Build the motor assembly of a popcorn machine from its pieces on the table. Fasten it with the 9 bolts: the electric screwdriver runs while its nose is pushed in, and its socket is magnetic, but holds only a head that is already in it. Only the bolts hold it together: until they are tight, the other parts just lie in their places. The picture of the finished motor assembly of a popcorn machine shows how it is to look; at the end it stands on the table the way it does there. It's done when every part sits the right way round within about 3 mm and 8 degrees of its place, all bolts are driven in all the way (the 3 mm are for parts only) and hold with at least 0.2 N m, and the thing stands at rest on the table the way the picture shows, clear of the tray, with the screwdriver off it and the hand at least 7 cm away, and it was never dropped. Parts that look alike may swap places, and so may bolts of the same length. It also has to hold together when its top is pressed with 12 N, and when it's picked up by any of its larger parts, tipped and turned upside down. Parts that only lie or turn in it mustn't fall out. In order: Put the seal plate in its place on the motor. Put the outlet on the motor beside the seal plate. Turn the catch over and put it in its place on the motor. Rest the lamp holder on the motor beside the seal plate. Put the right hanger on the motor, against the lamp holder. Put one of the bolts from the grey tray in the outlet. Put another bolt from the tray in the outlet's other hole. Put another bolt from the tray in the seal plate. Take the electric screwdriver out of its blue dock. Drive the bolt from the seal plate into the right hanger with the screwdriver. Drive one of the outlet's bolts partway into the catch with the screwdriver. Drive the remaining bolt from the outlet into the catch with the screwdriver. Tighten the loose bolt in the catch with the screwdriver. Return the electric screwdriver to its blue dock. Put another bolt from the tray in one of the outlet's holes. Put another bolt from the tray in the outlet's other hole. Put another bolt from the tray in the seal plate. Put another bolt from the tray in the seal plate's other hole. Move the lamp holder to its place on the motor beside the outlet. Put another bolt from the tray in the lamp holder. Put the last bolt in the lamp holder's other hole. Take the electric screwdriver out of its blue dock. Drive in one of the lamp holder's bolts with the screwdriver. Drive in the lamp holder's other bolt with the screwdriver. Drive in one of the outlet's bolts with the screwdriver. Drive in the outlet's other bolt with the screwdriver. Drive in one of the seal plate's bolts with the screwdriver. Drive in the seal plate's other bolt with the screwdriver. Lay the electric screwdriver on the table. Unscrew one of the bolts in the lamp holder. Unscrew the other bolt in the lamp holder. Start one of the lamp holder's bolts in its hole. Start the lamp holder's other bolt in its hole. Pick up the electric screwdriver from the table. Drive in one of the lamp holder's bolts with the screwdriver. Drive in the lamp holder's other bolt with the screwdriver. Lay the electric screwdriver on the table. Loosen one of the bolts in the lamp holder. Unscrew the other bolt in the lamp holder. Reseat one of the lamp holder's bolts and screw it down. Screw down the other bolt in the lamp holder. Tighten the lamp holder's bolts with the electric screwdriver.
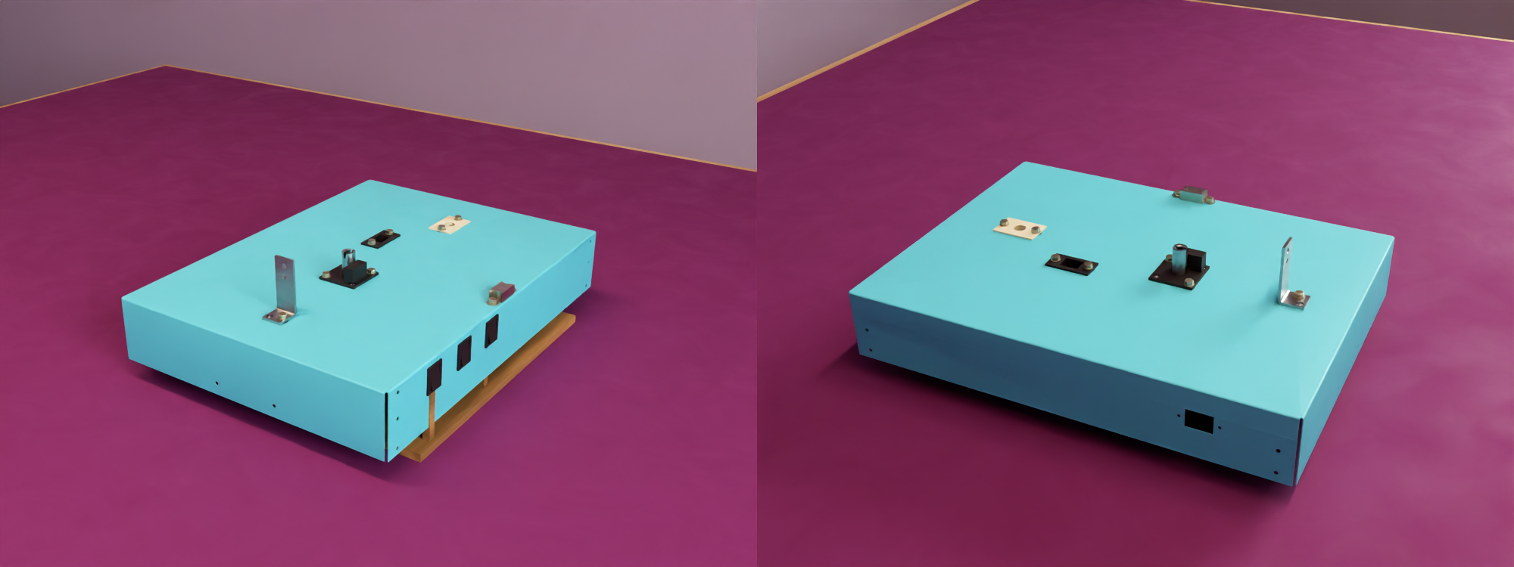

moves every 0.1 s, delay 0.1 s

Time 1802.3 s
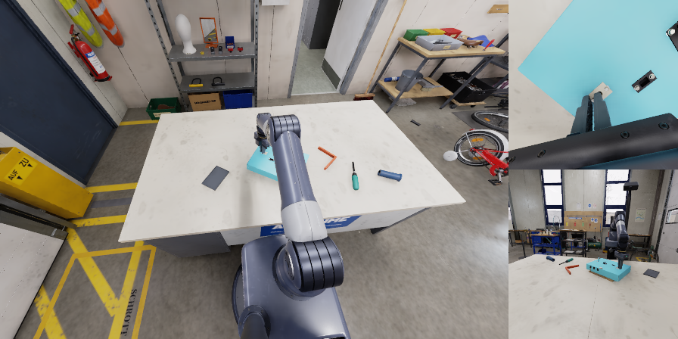C554 R507695426500600499561499421006e518592354 E494554

hold
R500499499500500500515
R500499499500500500505
hold
R501500499500513501500
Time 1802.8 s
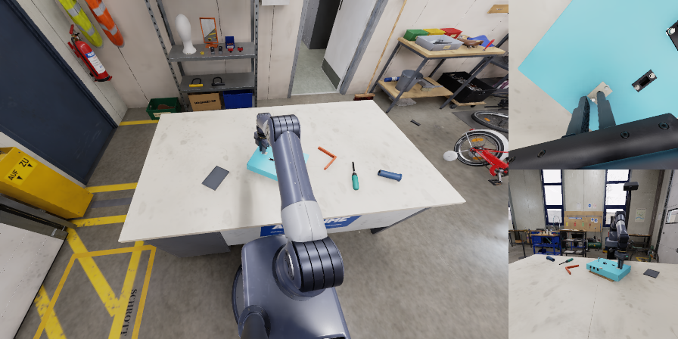C554 R507695426500600499561499421015e518592354 E494554

R501499499500534501500
R501499499500546500500
R500499499500549500500
R500500499500550500500
R501499499500550500500
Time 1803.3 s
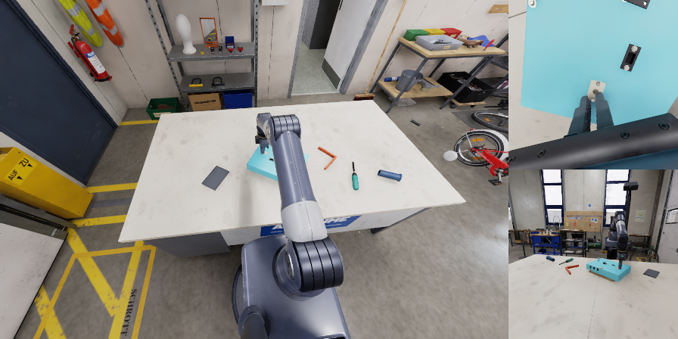C554 R507695426499600499494499400011e518592354 E494554

R501499499500549500500
R500499499500549500500
R500499499500550500500
R501499500500550500500
R501499500500550500500
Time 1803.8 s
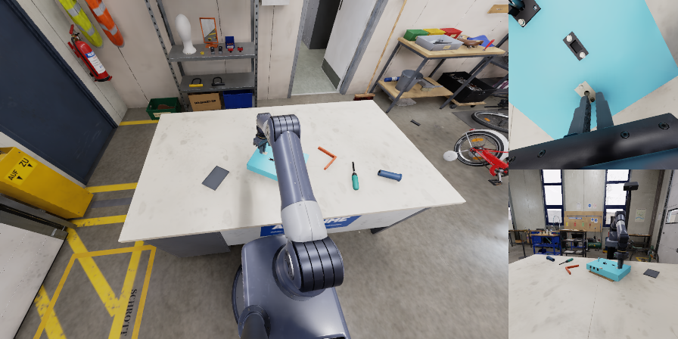C554 R507695426500600500415500447011e518592354 E494554

R500499499500550500500
R499499499500549500500
R500499499500549500500
R500499499501550500500
R501499499501549500500
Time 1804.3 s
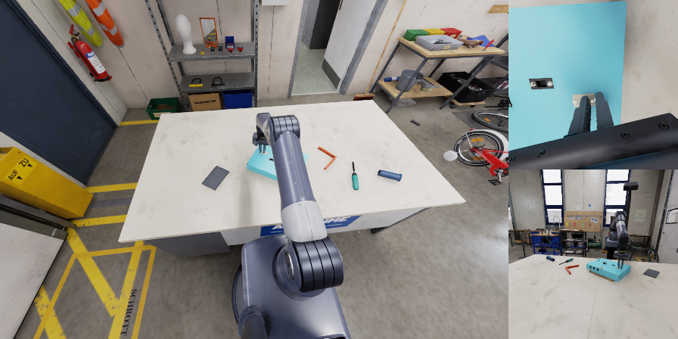C554 R507695426500600499408501539011e517592354 E494554

R501499499500549500500
R501499499500549501500
R501499499500550500500
R501499500500551500500
R500499500500550500500
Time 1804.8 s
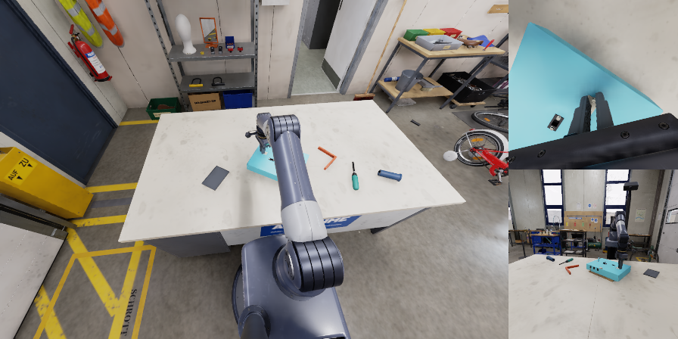C554 R507695425500600499468501595011e518592354 E494554

R501499499501549500500
R501499498501537500500
R500499499500516500500
hold
R500500499500500500500
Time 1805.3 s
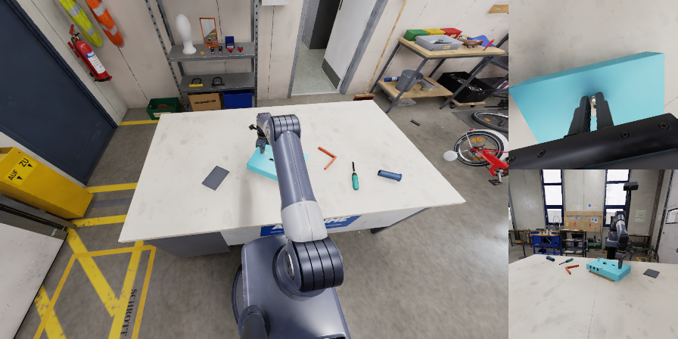C554 R507695426500600499538501592011e518592354 E494554

R501499499
hold
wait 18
R501499500
hold
hold
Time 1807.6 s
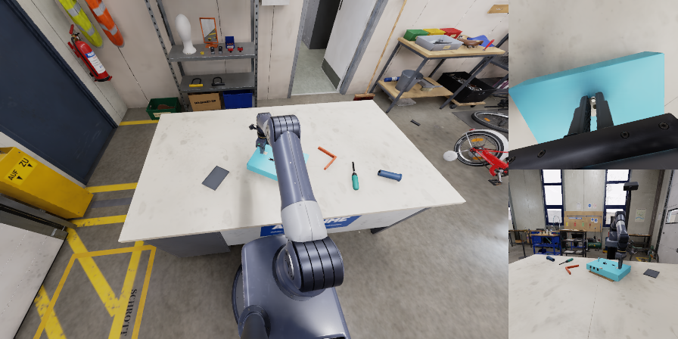C554 R507695426500600499538501592011e518592354 E494554

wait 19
R500499500500500500489
hold
R501500499
hold
hold
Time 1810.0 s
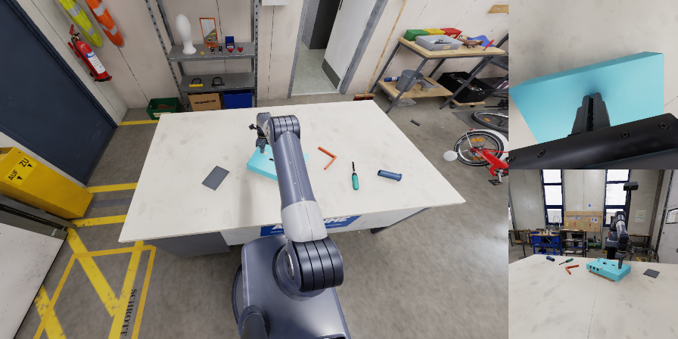C554 R507695426500600499538501592005e518592355 E494554

hold
hold
hold
hold
hold
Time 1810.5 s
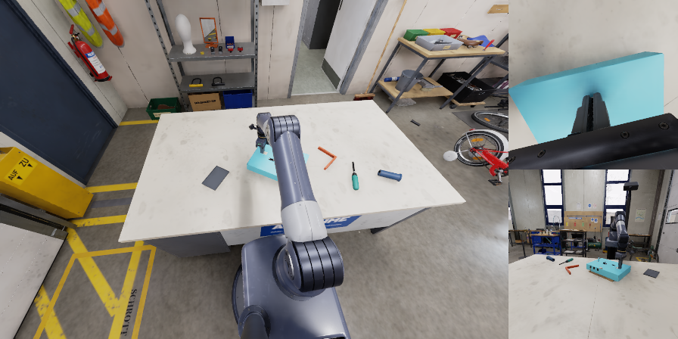C554 R507695426500600499538501592005e518592355 E494554

hold
hold
hold
R501500499500485500500
R501500499500464500500
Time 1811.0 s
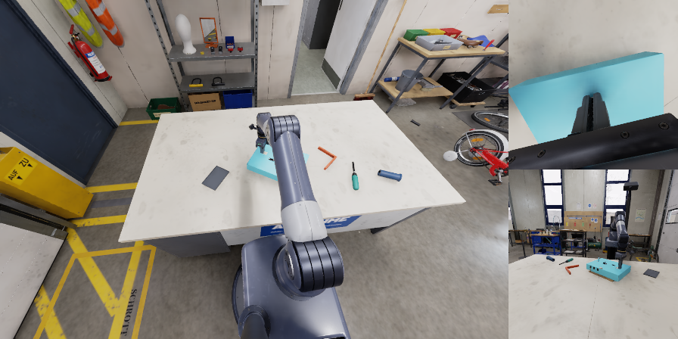C554 R507695426500600499535501593005e518592355 E494554

R501500499500453500500
R501500499500450500500
R501500499500449500500
R501500500500449500500
R500500500500450500500
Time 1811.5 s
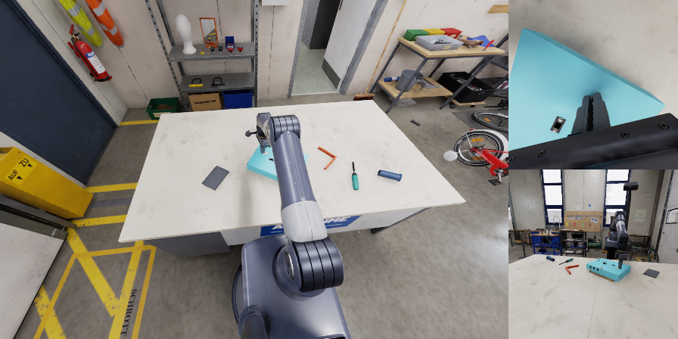C554 R507695426500600499458501591005e518592354 E494554

R500500500500451500500
R500500500501450500500
R500500500501449500500
R500501500500449500500
R500501500500450500500
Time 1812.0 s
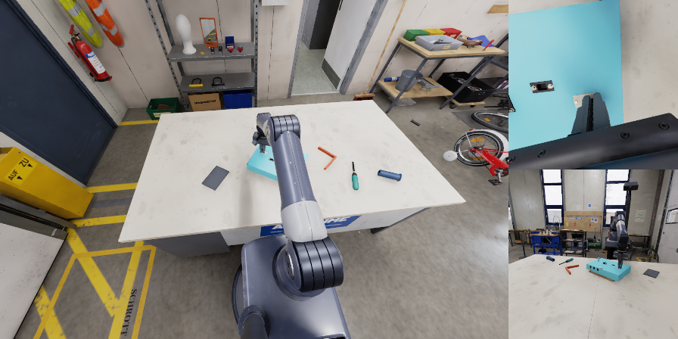C554 R507695426500600499400500509005e518592355 E494554

R500501500500450501500
R500501501501449501500
R500501501501450500500
R499501500501449500500
R499501500500449500500
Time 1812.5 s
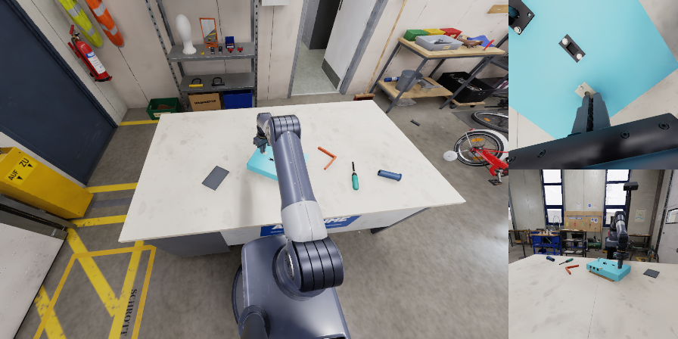C554 R508695426500600499435499424005e518592355 E494554

R499500500500450500500
R499500500501449501500
R500500500501450501500
R500500500500450500500
R500500500500451500500
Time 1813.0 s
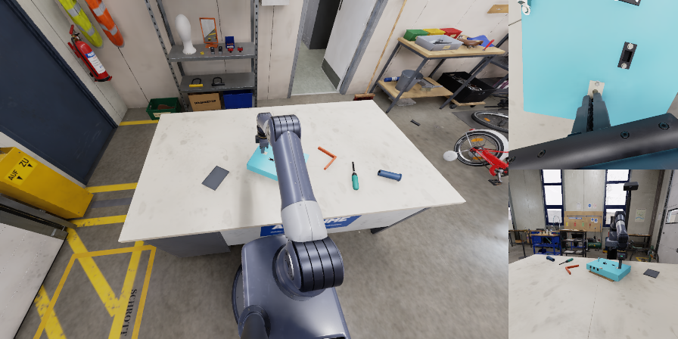C554 R508695426500600499525499403005e518592355 E494554

R500500500501465501500
R500500500501485501500
hold
hold
hold
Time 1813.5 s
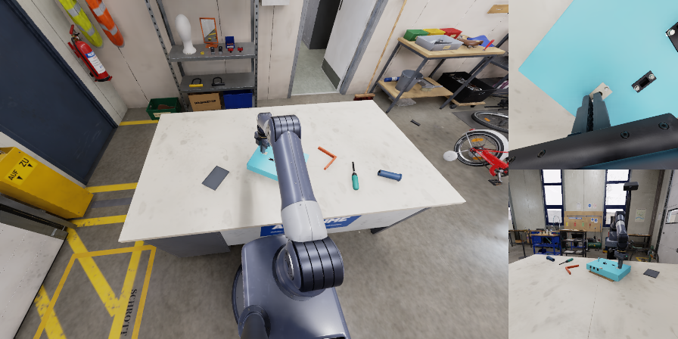C554 R508695426499600499561500421005e518592355 E494554

hold
hold
R500500500500500500514
R500500500500500500507
hold
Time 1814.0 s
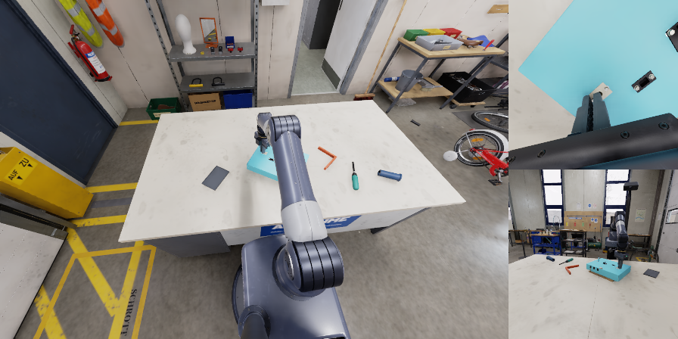C554 R508695426499600499561499421005e518592355 E494554

hold
hold
hold
hold
R500498499501513500500
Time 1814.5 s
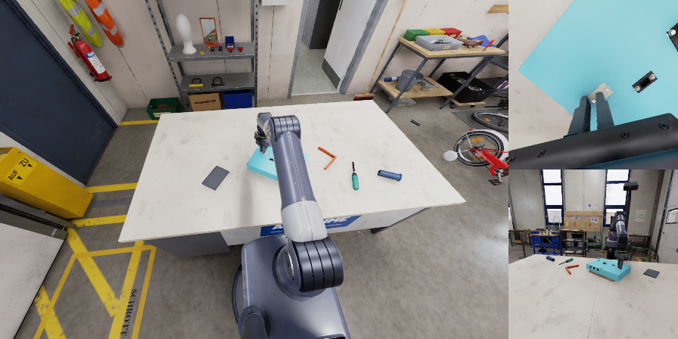C554 R508695426499600499561499421012e518592355 E494554

R500499499500534500500
R500499499500546500500
R500500499500550500500
R500499499500550500500
R500499499500550500500
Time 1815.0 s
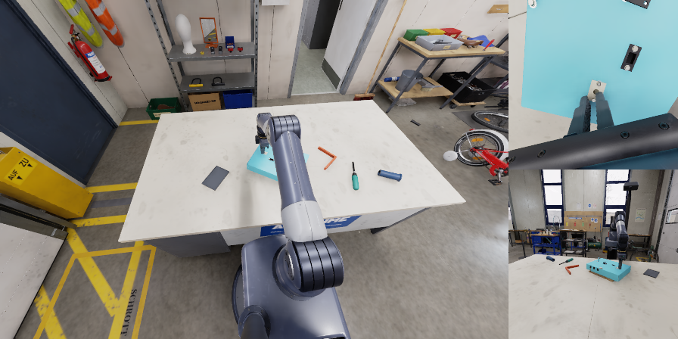C554 R507695426499600499504499400012e518592354 E494554

R500499499500549500500
R501499499500549500500
R501499499500550500500
R501499499500550500500
R501499500500550500500
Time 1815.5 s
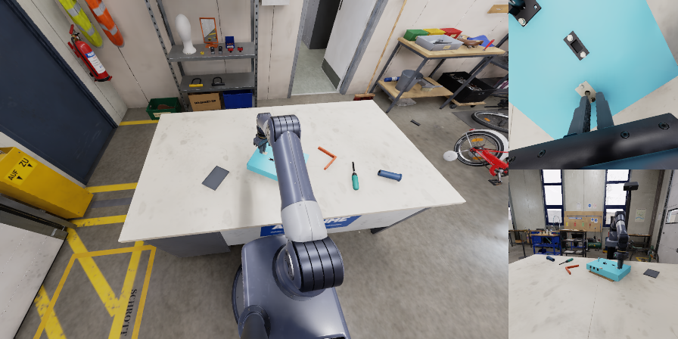C554 R507695426500600500415499447012e518592354 E494554

R501499500500550500500
R500499499500549500500
R500499499500549500500
R500499499500550500500
R501500499500551500500
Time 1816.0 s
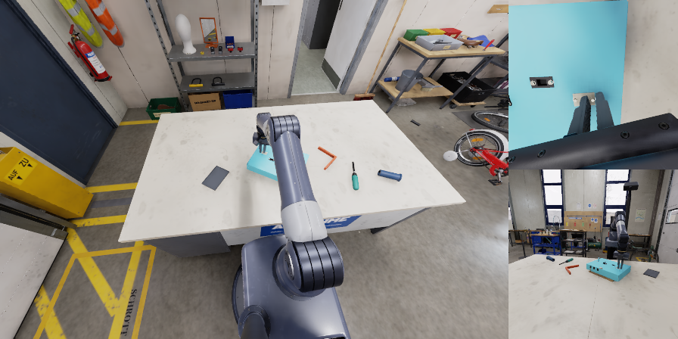C554 R507695426500600499407500538012e518592354 E494554

R501500499500550500500
R501499499500550500500
R501499499501549500500
R500499499501549500500
R500499499500550500500
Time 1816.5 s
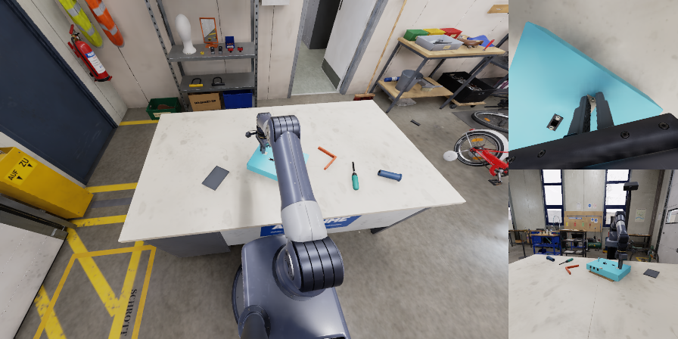C554 R507695426500600499468501595012e518592354 E494554

R500499499500549500500
R501500499500536500500
R501499499500516500500
hold
hold
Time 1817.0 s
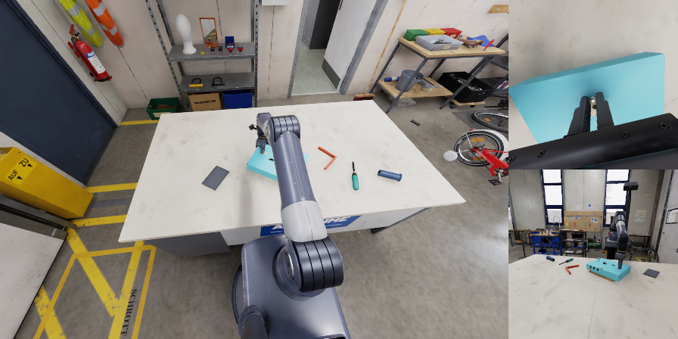C554 R507695426500600499539501592012e518592355 E494554

hold
hold
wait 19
R500498499
hold
hold
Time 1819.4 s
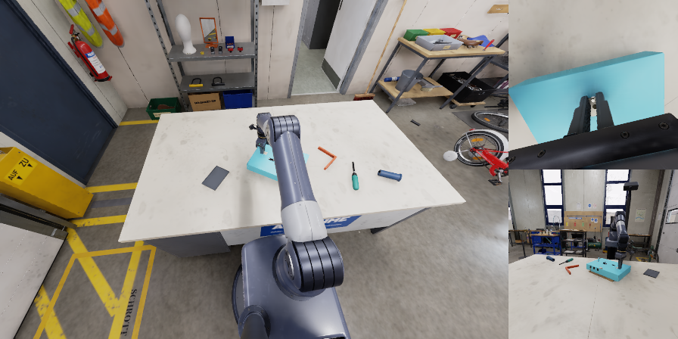C554 R507695426500600499538501592012e518592354 E494554

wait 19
R501500499500500500488
hold
hold
R500499499
hold
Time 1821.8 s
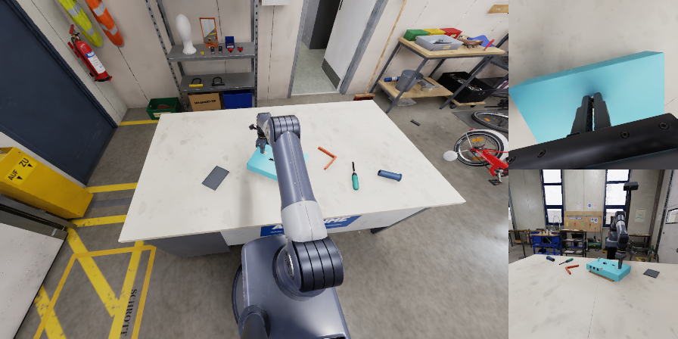C554 R507695426500600499538501592006e518592354 E494554

hold
hold
hold
hold
hold
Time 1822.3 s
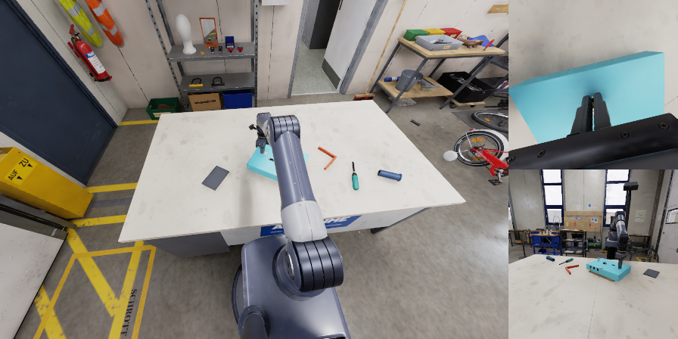C554 R507695426501600499538501592006e518592354 E494554

hold
hold
R500499499500492501500
R500499499500473501500
R500499499500457500500
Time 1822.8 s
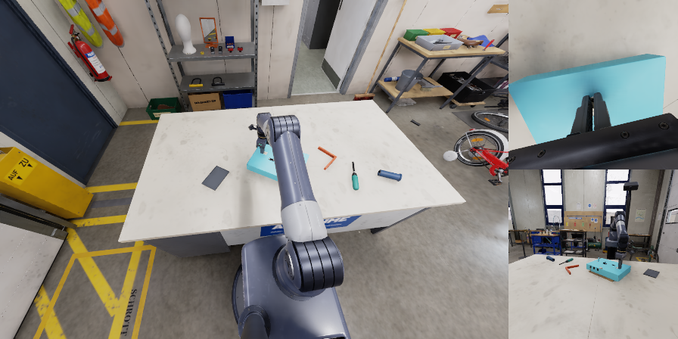C554 R507695426500600499520501598006e518592354 E494554

R500499500500451500500
R500499500500451500500
R500498500500450501500
R500498500500450501500
R500498500501450501500
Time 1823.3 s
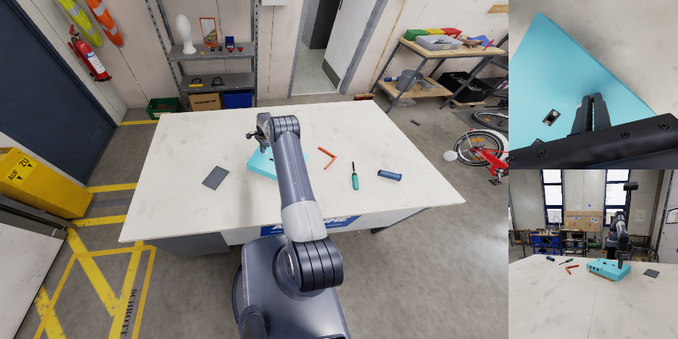C554 R507695426500600499439501579006e518592355 E494554

R500498500501451500500
R500499500500450500500
R500499500500450500500
R500499500500450501500
R500499500500449501500
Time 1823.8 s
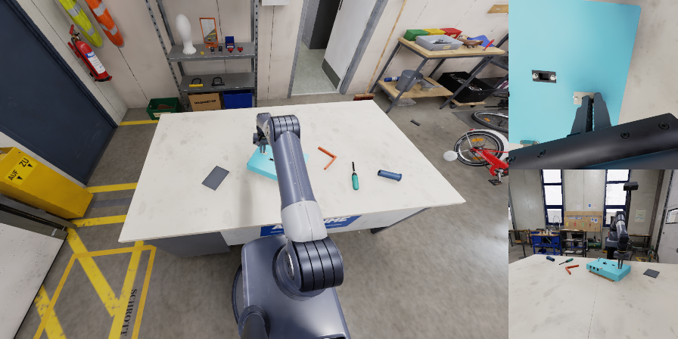C554 R507695426500600499401500488006e518592354 E494554

R501499500500450500500
R501499500500451500500
R501499500500450500500
R501499499500451500500
R501499499500450500500
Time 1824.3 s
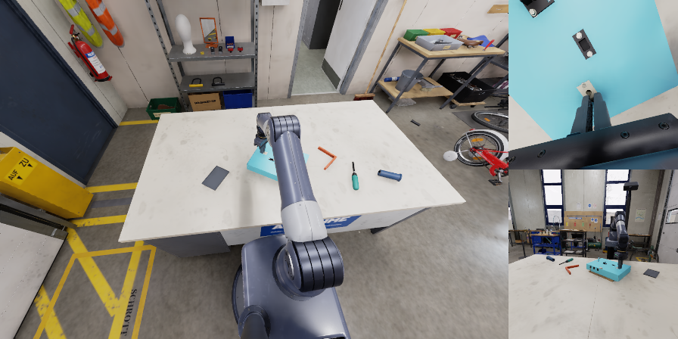C554 R508695426500600499453499412006e518592355 E494554

R500499500500451500500
R500499500500451500500
R500499500501450500500
R500499500501450501500
R500499501500459500500
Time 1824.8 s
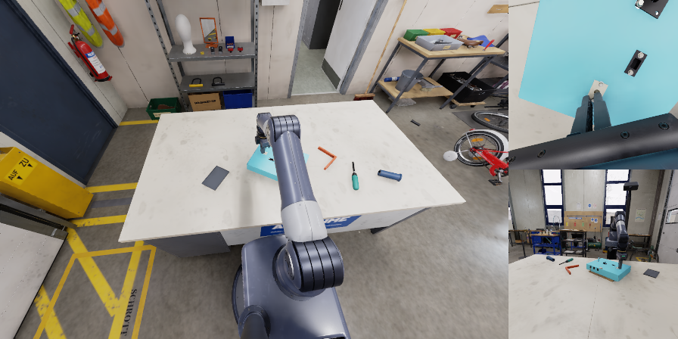C554 R507695426500600499545499411006e518592355 E494554

R500499501500478500500
hold
hold
hold
hold
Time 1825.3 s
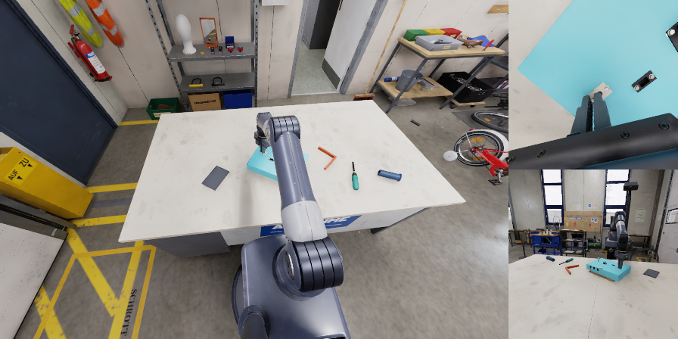C554 R507695426500600498561499421006e518593355 E494554

hold
R500499500501501500514
R500499500501501500506
R500500499501502500500
R501499499500517500500
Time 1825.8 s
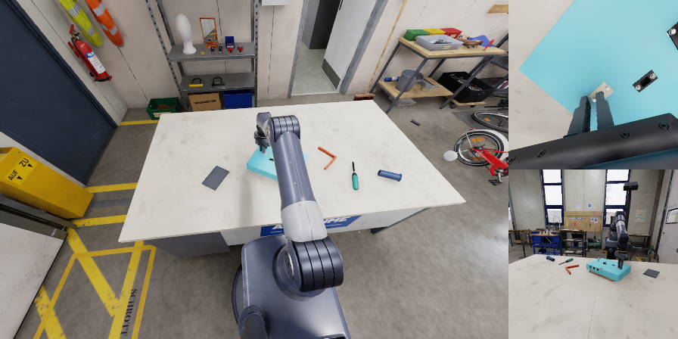C554 R507695426500600499560499420012e518592355 E494554

R501498499500537500500
R501498499500547500500
R501498499500550500500
R501499499501550500500
R501500499501550500500
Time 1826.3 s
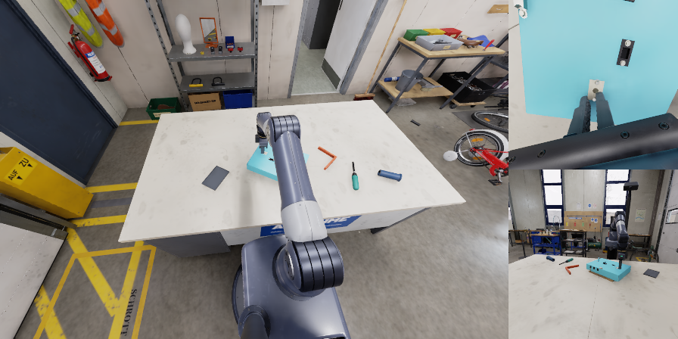C554 R508695426500600499480499402012e518592354 E494554

R500499499500549500500
R500499499500550500500
R500499499500549500500
R501499499500549501500
R501499499500550501500
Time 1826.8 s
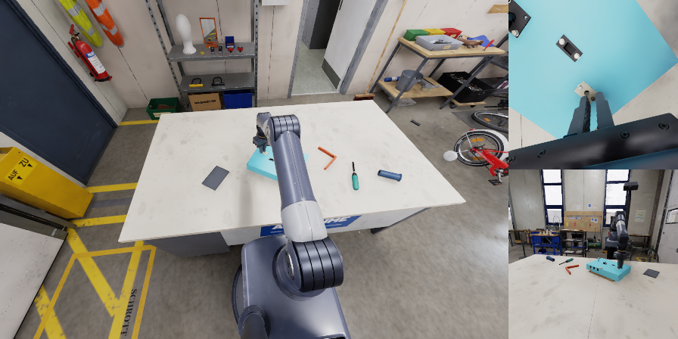C554 R507695426500600499413500450012e518592354 E494554

R501499499500550500500
R500499499500550500500
R500499499500550500500
R501499500500549500500
R501499500500549500500
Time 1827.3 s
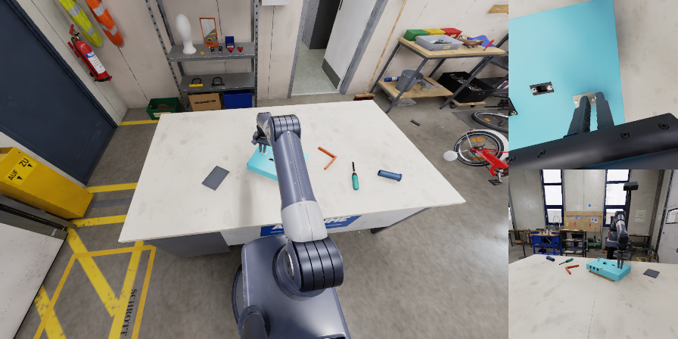C554 R507695426500600499409500542012e518592354 E494554

R501499499500549500500
R501499498500550500500
R500499498500551500500
R500499499500550500500
R500499499500549500500
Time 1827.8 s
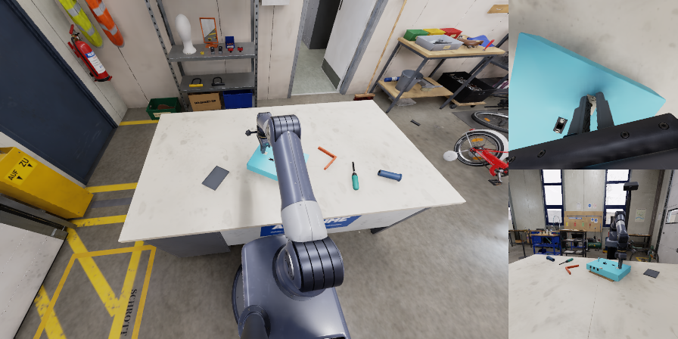C554 R507695426500600499491501600012e518592354 E494554

R500499499500548500500
R501499499500533500500
R501499499501512500500
hold
R500499500500500500500
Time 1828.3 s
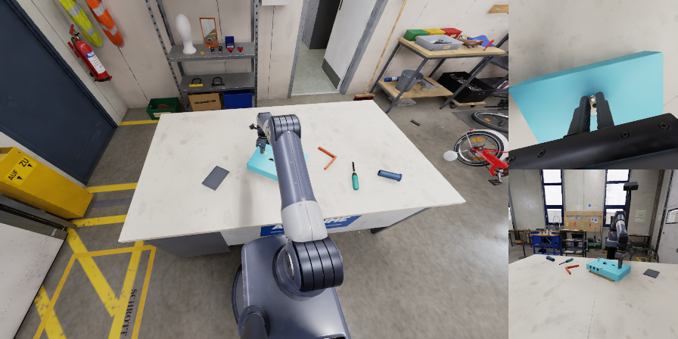C554 R507694426500600500538500592012e518591354 E494554

hold
hold
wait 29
R500500498
hold
hold
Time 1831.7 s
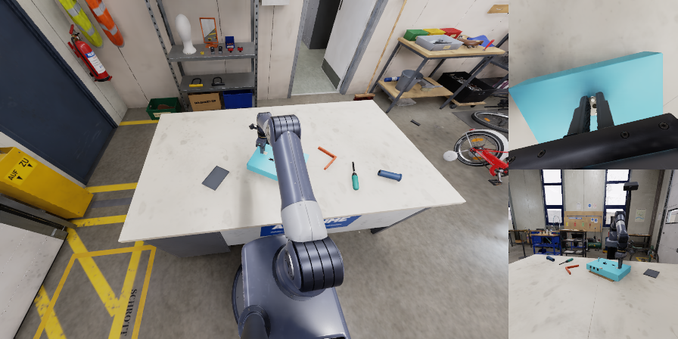C554 R507695426500600499538501592012e518592354 E494554

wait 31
R500499499500500500488
hold
hold
hold
hold
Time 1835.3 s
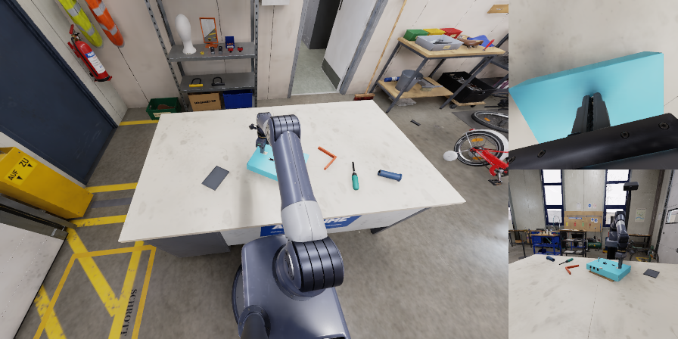C554 R511693424500600499538501592005e521590352 E494554

hold
hold
hold
hold
hold
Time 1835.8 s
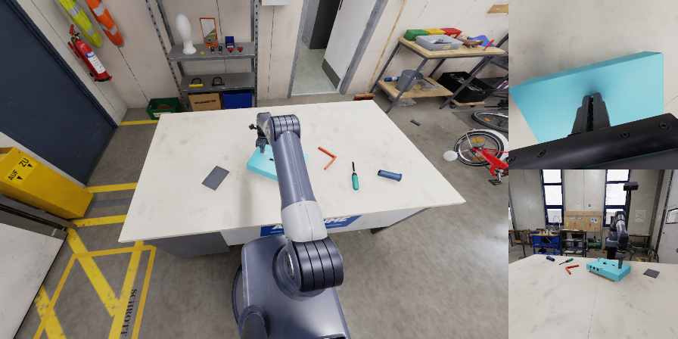C554 R511693424500600499538501592005e521590352 E494554

hold
hold
R501500499500487500500
R501500499500466500500
R501500499500454500500
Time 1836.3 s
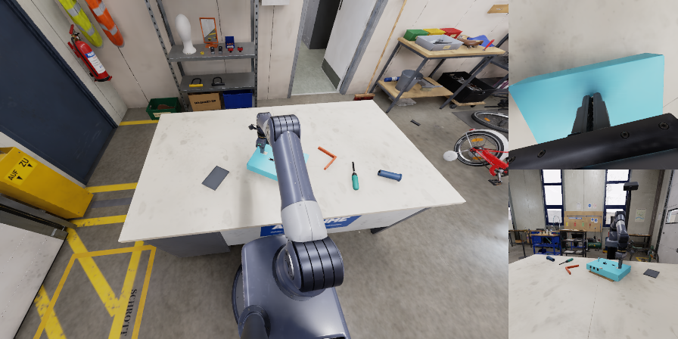C554 R511693424500600499530501595005e521590352 E494554

R501500499500451500500
R501501499500451500500
R500501499500451500500
R501501499500450500500
R501501499500450500500
